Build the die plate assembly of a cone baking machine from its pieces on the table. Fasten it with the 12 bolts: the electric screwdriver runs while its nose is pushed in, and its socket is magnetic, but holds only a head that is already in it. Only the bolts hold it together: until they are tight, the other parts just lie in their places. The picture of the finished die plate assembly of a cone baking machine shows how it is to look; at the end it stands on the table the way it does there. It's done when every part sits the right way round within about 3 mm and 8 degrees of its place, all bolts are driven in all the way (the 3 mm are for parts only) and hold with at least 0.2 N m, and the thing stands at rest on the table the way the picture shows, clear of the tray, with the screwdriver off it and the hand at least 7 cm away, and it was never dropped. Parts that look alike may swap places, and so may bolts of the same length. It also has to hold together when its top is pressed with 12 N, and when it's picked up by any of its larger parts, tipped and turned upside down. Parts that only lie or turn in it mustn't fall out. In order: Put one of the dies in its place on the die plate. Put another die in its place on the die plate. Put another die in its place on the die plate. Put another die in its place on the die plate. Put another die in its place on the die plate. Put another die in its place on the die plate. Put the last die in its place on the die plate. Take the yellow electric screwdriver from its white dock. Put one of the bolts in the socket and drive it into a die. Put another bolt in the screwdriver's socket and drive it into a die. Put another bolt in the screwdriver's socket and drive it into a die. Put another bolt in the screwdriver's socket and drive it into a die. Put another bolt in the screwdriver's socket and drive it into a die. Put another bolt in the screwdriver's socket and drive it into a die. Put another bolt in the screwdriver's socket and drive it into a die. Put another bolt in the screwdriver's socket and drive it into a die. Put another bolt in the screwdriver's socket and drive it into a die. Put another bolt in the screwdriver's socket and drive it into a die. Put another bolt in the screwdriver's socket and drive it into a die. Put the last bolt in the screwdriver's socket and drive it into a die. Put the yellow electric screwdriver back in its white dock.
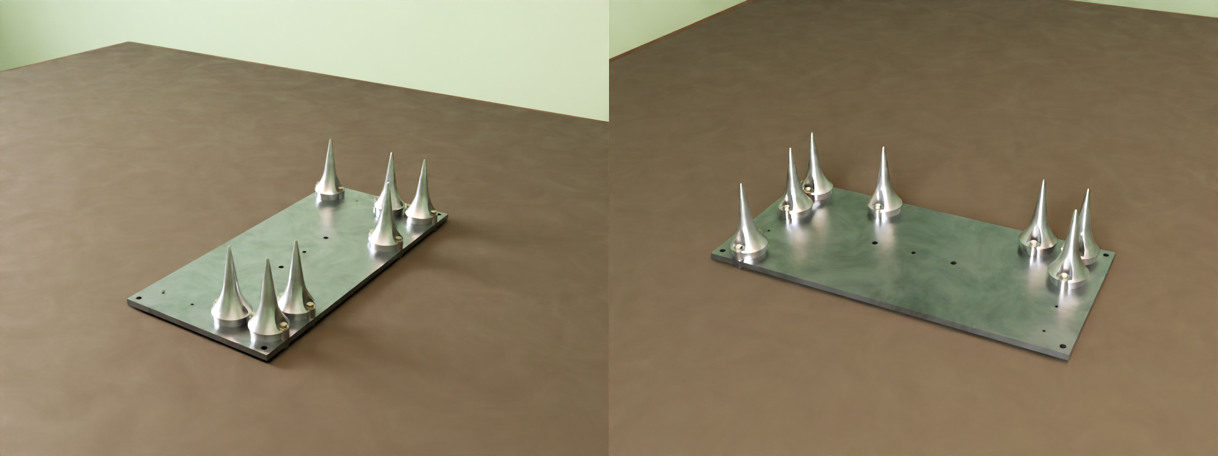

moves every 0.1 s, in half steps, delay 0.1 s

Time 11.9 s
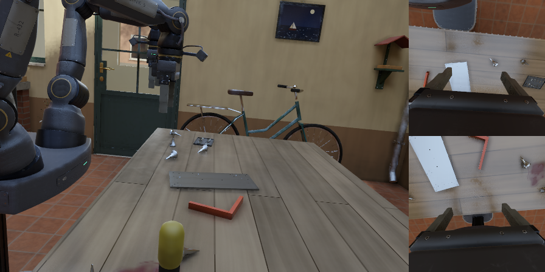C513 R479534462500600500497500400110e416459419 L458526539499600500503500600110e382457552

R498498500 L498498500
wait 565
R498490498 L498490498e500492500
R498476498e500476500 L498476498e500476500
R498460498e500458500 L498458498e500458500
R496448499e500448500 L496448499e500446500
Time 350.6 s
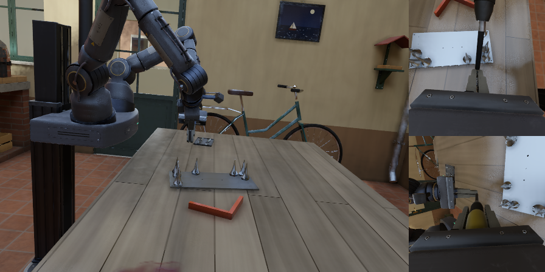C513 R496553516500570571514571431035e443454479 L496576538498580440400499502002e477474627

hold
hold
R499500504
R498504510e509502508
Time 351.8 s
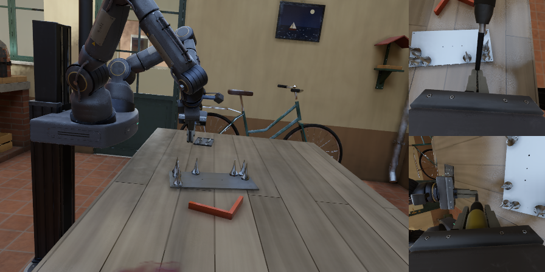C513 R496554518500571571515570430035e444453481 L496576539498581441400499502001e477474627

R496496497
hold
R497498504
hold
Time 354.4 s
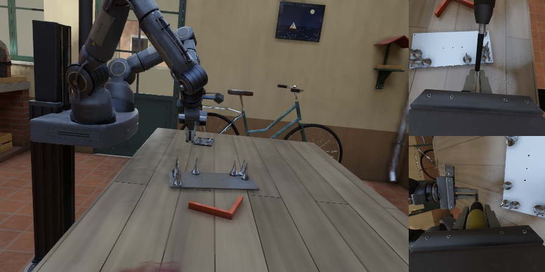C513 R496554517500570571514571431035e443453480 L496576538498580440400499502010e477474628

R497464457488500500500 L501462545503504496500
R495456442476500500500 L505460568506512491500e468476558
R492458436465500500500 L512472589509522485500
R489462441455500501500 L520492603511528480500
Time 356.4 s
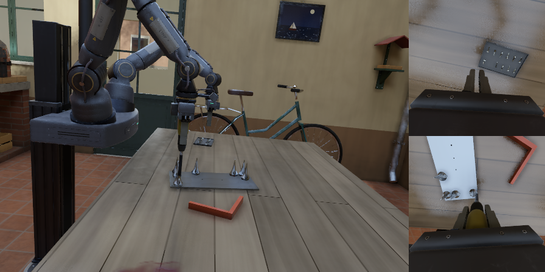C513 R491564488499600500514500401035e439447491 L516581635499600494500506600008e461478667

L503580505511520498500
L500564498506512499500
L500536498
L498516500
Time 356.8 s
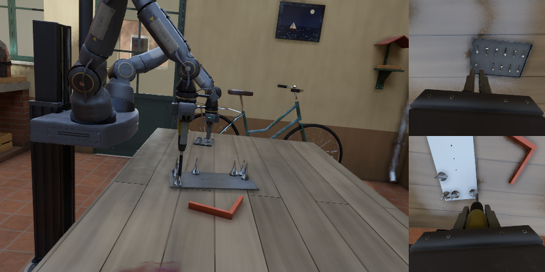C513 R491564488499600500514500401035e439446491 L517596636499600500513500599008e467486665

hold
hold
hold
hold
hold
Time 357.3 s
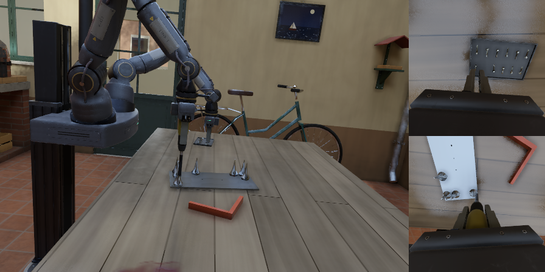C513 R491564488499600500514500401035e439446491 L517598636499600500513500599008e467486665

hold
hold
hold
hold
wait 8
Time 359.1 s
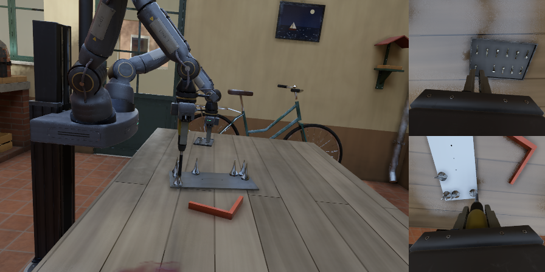C513 R491564488499600500514500401035e439446491 L517598636499600500513500599008e467486665

hold
hold
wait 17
R496502499 L500506498
R496510501 L505516497
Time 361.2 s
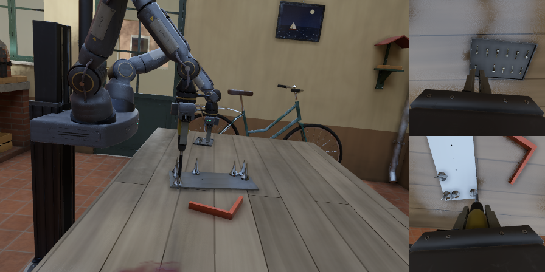C513 R491564488499600500514500401035e439447491 L517598636499600500513500599008e467486665

R496514501 L505520497500498498500e510522502
R498510502 L502514498
R498504502 L498508500
R496502501 L498506500
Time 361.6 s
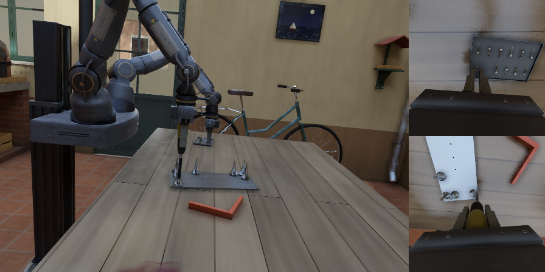C513 R491566489499600500514500401035e441447491 L518601636500600500512500599008e469489665

R496502499 L496504499
L498504500
R498500500 L498504500
R498502502 L498504500
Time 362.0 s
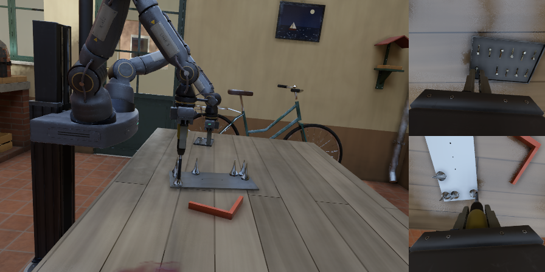C513 R491567489499600500514500401035e442448491 L518603636500600500512500599008e469490665

R498502502 L498502500
R500502500 L498504500
R500502500
hold
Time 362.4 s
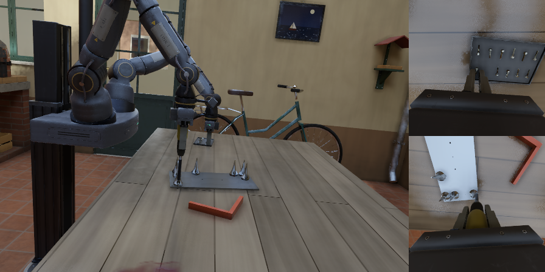C513 R491568489499600500514500401035e443448491 L518603636500600501512499599008e469490665

hold
hold
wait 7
L498502500500500500492
R498502500
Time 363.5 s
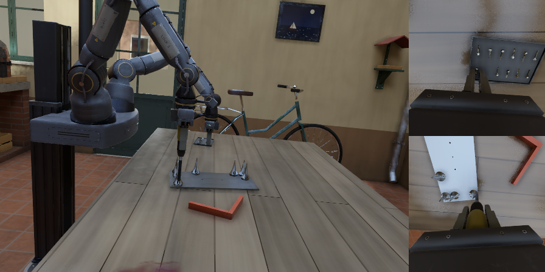C513 R491568489499600500514500401035e443448491 L518603636500600501512500599008e469490665

R496508499
R496514499
R498514500
R498512500
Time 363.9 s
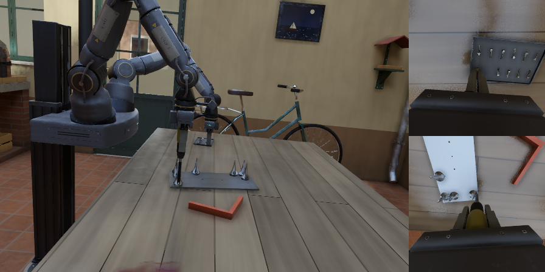C513 R491570489499600500514500401035e444449491 L518603635500600500513500599002e469490665

hold
hold
R496508501 L500502502500500500500
hold
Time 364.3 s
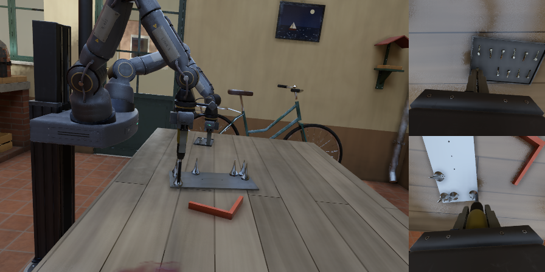C513 R491571489499600500514500401035e444449491 L518603635500600500513500599002e469490665

hold
hold
hold
hold
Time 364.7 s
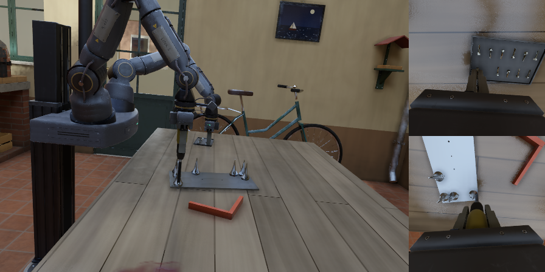C513 R491571489499600500514500401035e445449491 L518603636500600500513500599002e469491665

R498508502 L498498502
L498480498
L499458492500498500500
R496508499 L490442464496488501500
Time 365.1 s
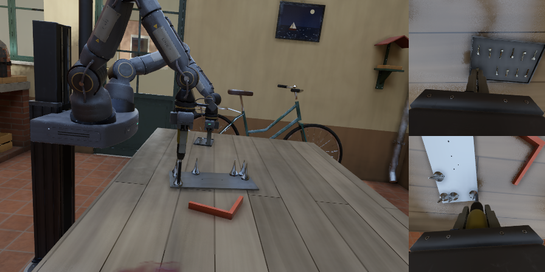C513 R491571489499600499514499401035e445449492 L518600635500600500512500599002e468488665

L479440434489476502500
R496508499 L475450409486462502500
R496508499 L476466399481452503500e504478478
L477478395478444509500
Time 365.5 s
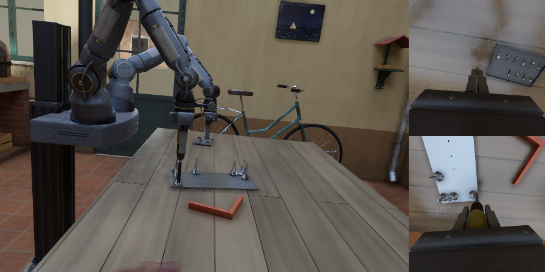C513 R491571489499600500514500401035e445449491 L514590619500600491487509599002e467480660

R496508499 L475482393476440510500
R496510499 L475480391473436514500
L476478389473434516500
L475478393472434520500e509498479
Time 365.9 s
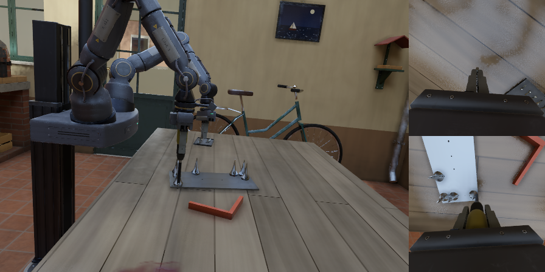C513 R491571489499600500515500401035e445449491 L509586596499596473444522580002e469477654

R496510499 L471478394472432524500
R496512499 L469476392471434528500
L468472389473438530500
L469474392477444531500
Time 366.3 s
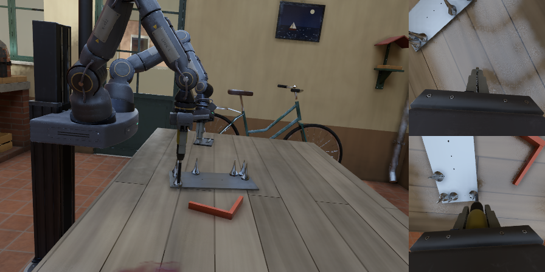C513 R491572489499600500515500401035e445450491 L503581573499589455411519540002e472476648

R496510501 L469478392479450529500
L471480396482458525500e521504459
L475480407484466522500
R496510499 L479484428487478516500
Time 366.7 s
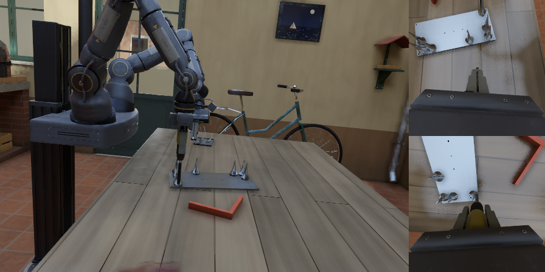C513 R491572489499600500514500401035e445449491 L498577552499582443400504508002e476476639

L484488447492486511500
R498512500 L489494470
hold
hold
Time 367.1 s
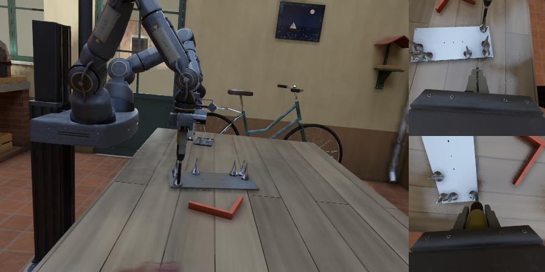C513 R491572489499600500515500401035e446450491 L496576544498580440400499502002e477476634

hold
hold
R496510501500500500500
hold
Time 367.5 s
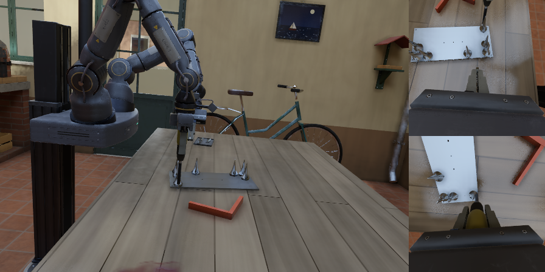C513 R491572489499600500515500401035e446450491 L496576545498580440400499502002e477476634

hold
hold
hold
hold
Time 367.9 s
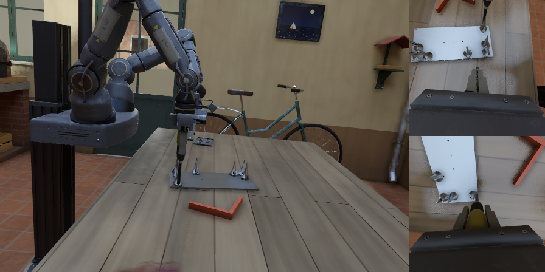C513 R491572489499600500515500401035e446450491 L496576545498580440400499502002e477476634

hold
hold
hold
hold
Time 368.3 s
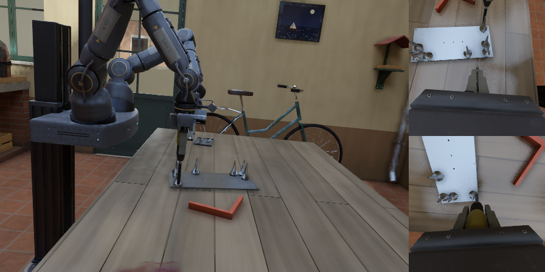C513 R491572489499600500515500401035e446450491 L496576545498580440400499502002e477476634

hold
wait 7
R496498501
R494476501
R494448501 L498498500
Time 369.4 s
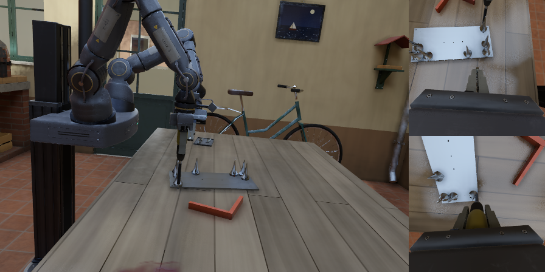C513 R491571489499600500515500401035e444449491 L496576544498580440400499502002e477476634

R494418499502500500500
R498400498510500500500
R501398496522500500500
R506412503533500499500
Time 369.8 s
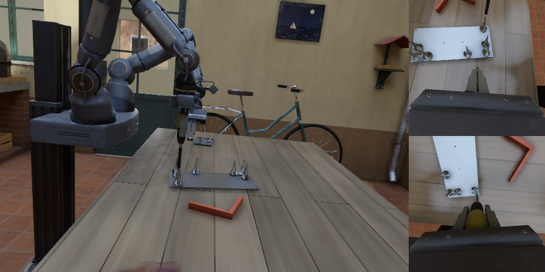C513 R490552488499600507514507401035e430444489 L496575544498580440400499502002e477476634

R509436522540500501500
R512458540549500500500
R512480551551500498500
R513490557553500499500
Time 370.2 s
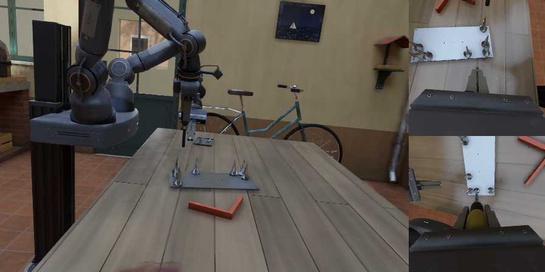C513 R493543495499592539514539409035e429445485 L496576544498580440400499502002e477476634

R514496561551500498500
R512500565545500499500
R509504570536500500500
R503510565526500500500
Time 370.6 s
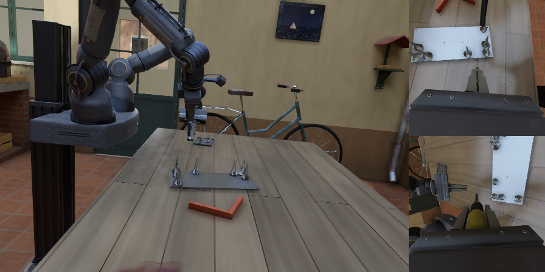C513 R495543508499575566515566426035e436449481 L496576544498580440400499502002e477476634

R500516551514500498500
R496516534
R497508516
hold
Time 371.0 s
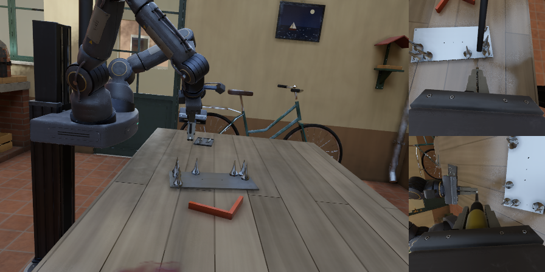C513 R496546516500570571515570430035e439451480 L496576544498580440400499502002e477476634

hold
hold
hold
hold
R498498502
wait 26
R498504510
R499516520
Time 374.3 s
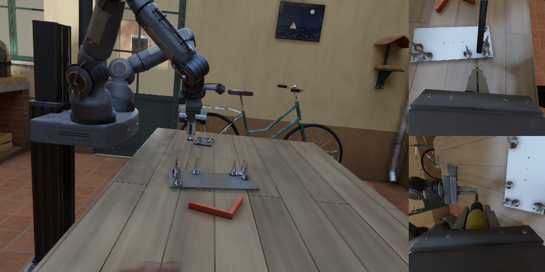C513 R496547516500571571515570430035e439451480 L496576544498580440400499502002e477476634

R498522526
R496518522
R495512515
R498508512
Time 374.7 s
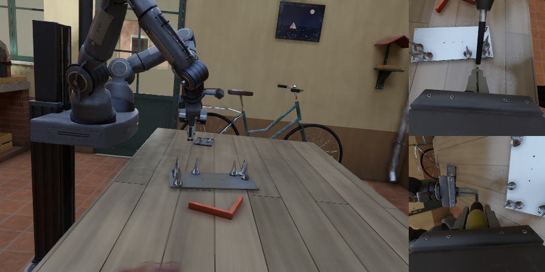C513 R495551521500571571515570430035e442452480 L496576544498580440400499502002e477476634

R500506510 L498498502
R498506510
R498506512
R498506512e511502508
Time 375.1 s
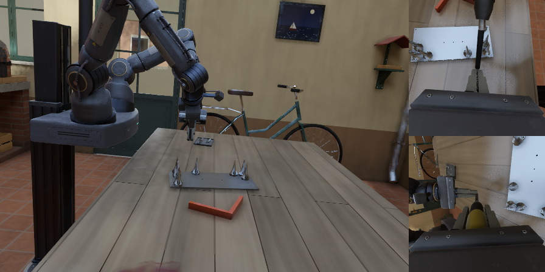C513 R496553522500570571515570430035e443453481 L496576545498580440400499502001e477476634

R498504512
R496502512
R494500511
hold
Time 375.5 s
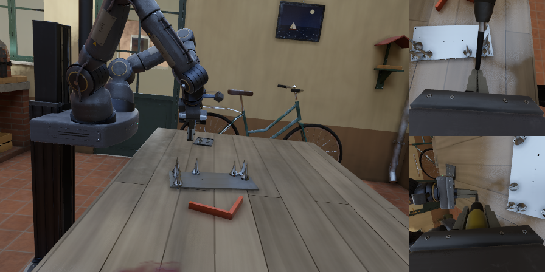C513 R496554523500571570515570430035e444453482 L496576545498581441400499502001e477475634

R497496506
R498494498
R499496496
R496498497
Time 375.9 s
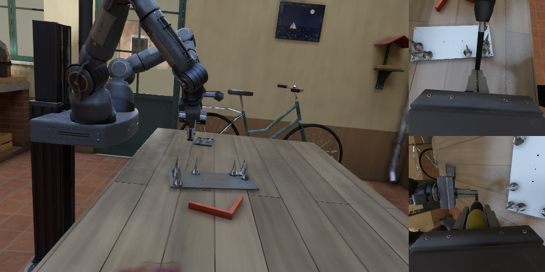C513 R496553523500571571515570430035e444453482 L496576545498580440400499502002e477475634

L498496498498500500500
hold
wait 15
L498498500498500500514
L498498500498500500507
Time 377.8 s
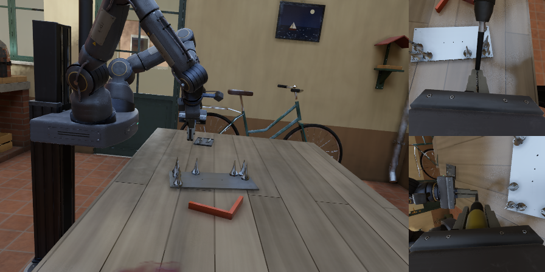C513 R496553522500571571515570430035e443453481 L496576544498580440400499502002e477476634

hold
L500498500
hold
hold
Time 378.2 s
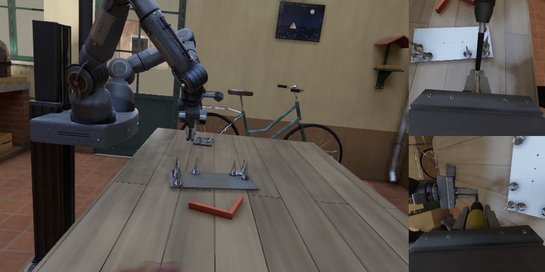C513 R496553523500571571515570430035e444453481 L496576544498580440400499502007e477476635

R497488491500500502500 L498488510
R496470473496502501500 L498472522
R494458452486502502500 L498462548504496503500
R488454439469500501500 L501462577507488507500
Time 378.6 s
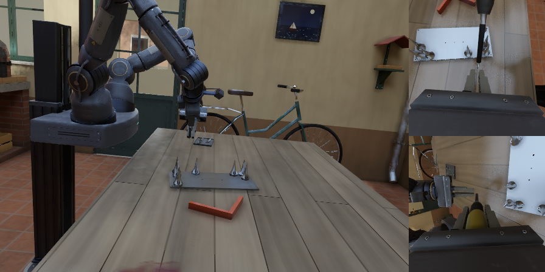C513 R495548517500574568514567427035e439450482 L496571549498580440400499501007e473472639

R486458437455500501500 L506476598512480514500
R486464439445500499500 L510496609515472519500
R485472441439500500500 L510508613519466521500
R485478443439500502500 L507510615521460522500e463472518
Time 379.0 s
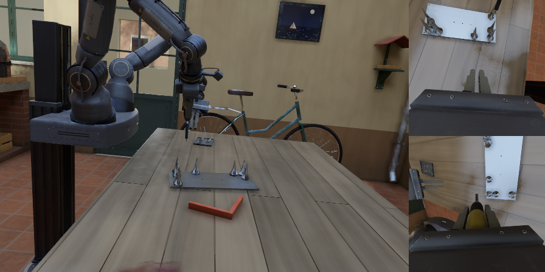C513 R492541504499593536514536408035e427443487 L498569571499586448403488481007e464465647

R486500451443500501500 L506510612523456522500
R488536462451500500500 L506514610524452524500
R492570474465500500500 L508514609527448523500
R496592487482500501500 L510512613527446521500
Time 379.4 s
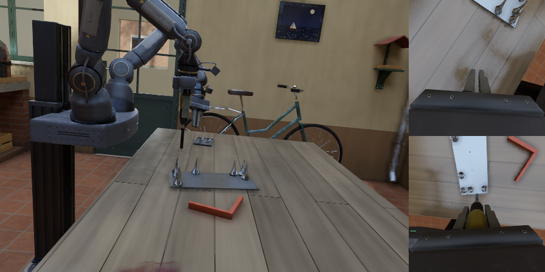C513 R490548496499600503513503401035e428442491 L499572594499593463418478447007e457459647

R499588496 L512510613528446517500e484482487
R498568502 L514510614528446515500
R498542502 L514510614527446510500
R498518502 L511508615525448508500
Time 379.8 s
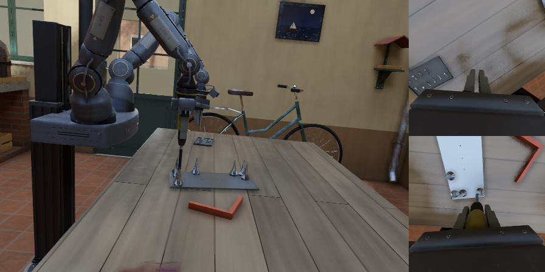C513 R490563496498600500513501401035e439446493 L502574618500598481448484416007e455456644

L505522602521452506500e514500474
L504548588521456506500e539514458
L502574559518462503500e562532441
L505590533516470501500e576548433
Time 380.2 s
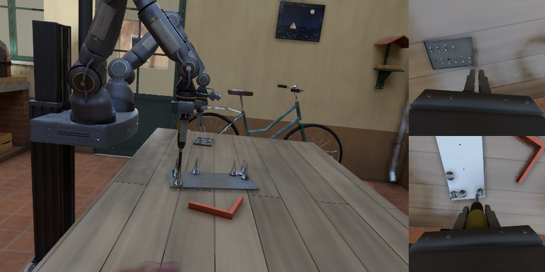C513 R490564496498600500513501401035e439446493 L503583636499600495478495403007e461459637

L502584514512480500500e569552440
L501564504506490499500e551546460
L500538502502496498500
hold
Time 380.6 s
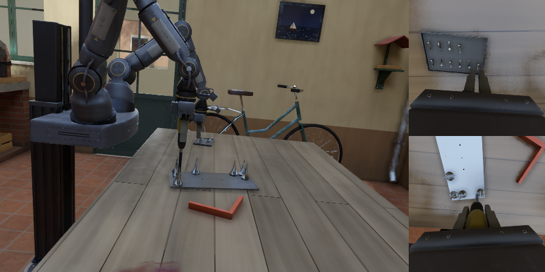C513 R490564496498600500513501401035e439446493 L504597638500600500488500401007e472467629

L498504500
hold
hold
L498498500
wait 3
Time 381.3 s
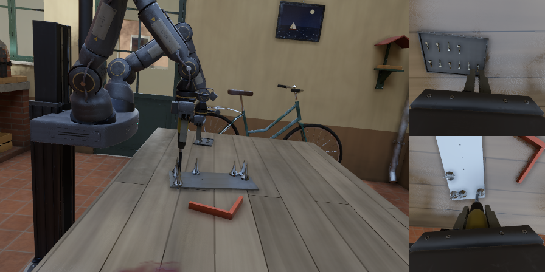C513 R490564496498600500513501401035e439446493 L504598638500600501487501401007e472468629

hold
hold
hold
hold
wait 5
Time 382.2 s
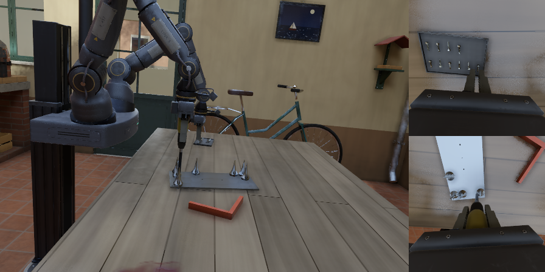C513 R490564496498600500513501401035e439446493 L504598638500600501487501401007e472468629

hold
hold
hold
hold
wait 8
